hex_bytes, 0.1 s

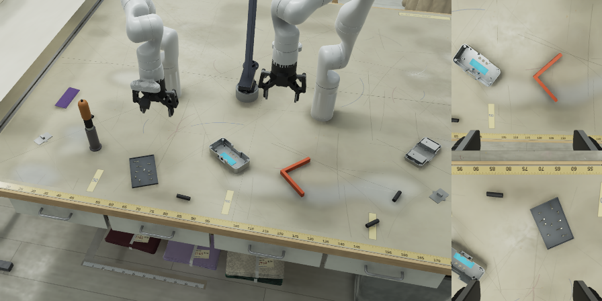R -236 1027 1169, 0 100 0, -98 0 21, 85. L 167 962 1161, 0 100 0, 98 0 -19, 85. Camera 1328, -1 72 69, 100 1 0

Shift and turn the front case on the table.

8008008008008008000038097908B17FF805762000
